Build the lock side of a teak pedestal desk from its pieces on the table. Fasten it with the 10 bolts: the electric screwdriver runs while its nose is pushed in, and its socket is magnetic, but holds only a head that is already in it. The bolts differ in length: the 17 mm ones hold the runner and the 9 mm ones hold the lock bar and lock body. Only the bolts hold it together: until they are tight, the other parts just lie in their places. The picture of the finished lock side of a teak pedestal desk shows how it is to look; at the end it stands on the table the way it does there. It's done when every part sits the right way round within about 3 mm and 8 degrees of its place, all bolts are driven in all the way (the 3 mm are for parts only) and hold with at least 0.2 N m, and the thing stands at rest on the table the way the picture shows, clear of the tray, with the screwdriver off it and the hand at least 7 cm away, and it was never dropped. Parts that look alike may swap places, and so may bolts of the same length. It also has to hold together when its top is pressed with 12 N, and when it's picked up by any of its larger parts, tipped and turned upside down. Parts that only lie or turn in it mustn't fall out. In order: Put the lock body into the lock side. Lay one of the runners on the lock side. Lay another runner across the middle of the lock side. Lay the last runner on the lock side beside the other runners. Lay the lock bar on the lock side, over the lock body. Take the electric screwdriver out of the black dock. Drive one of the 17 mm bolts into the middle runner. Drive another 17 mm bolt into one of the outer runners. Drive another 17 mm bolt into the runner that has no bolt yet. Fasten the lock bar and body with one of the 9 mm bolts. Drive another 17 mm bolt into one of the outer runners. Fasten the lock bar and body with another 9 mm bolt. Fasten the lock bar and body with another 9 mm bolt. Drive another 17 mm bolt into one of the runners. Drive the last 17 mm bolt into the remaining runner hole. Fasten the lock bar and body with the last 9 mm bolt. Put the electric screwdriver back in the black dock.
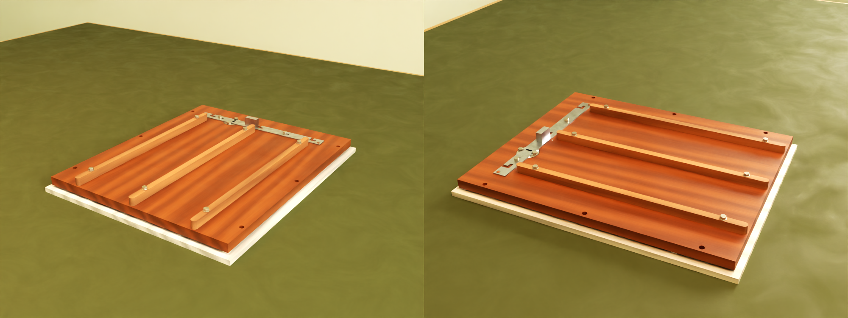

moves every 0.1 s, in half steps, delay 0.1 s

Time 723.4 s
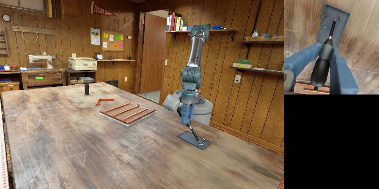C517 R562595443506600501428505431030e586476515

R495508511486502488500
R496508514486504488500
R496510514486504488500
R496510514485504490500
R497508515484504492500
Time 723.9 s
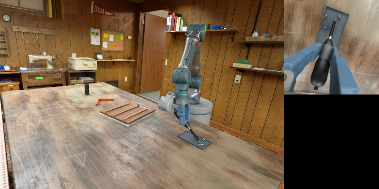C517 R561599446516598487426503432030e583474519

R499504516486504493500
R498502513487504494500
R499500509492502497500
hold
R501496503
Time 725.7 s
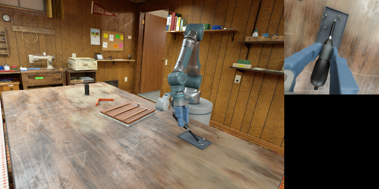C517 R561602447519596479425500434030e581473521

R499498502
R501500503
R501496503
hold
R499494502
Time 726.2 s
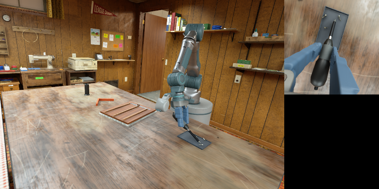C517 R561602447519596479425500434030e581473521

hold
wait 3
R501496503
R502496501
R503496499
R507498497
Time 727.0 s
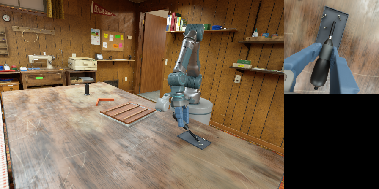C517 R561602447519596479425500434030e581474521

R508498496
R509498494
R508496491
R511496491
R512496489
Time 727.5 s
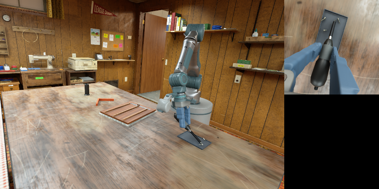C517 R563602444519596479425500434030e582474519

R511498491
R508498491
R509496494
R508496496
R507496497
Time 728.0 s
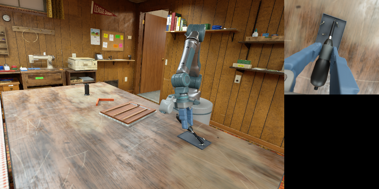C517 R566602442519596479425500434030e583475518

hold
hold
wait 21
R500498500
R501498498
hold
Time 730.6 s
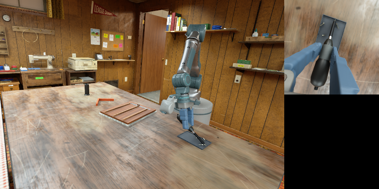C517 R566602441519596479425500434030e583475518

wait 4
R501496503
hold
hold
R500496500
hold
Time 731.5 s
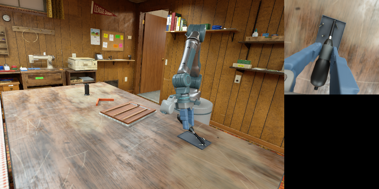C517 R566602441519596479425500434030e583475517

hold
hold
hold
R501496503
hold
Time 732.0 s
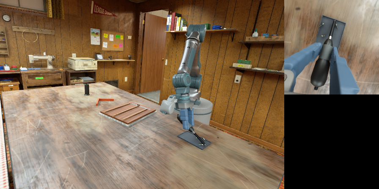C517 R566602441519596479425500434030e583475517

hold
R502494501
hold
R502494501
R502494501
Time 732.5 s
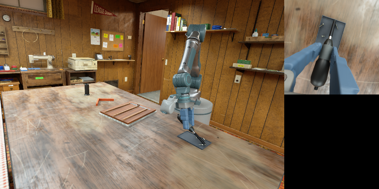C517 R566602441519596479425500434030e584475517

hold
R502492501
hold
R503492499
hold
